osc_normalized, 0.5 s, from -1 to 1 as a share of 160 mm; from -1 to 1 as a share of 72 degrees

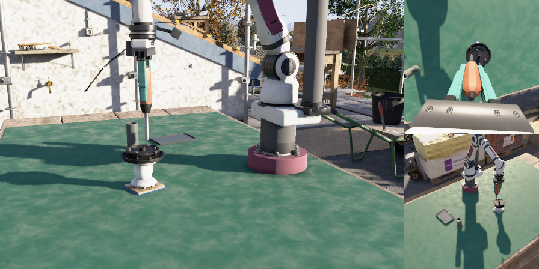R 386 10 230, 0 0 -100, 47 88 0, 29. Camera 615 1044 391, -33 -91 -24, -94 34 -1

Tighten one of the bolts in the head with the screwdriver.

[-0.004, 0.006, -0.023, 0.000, 0.000, 0.000, 1.00]
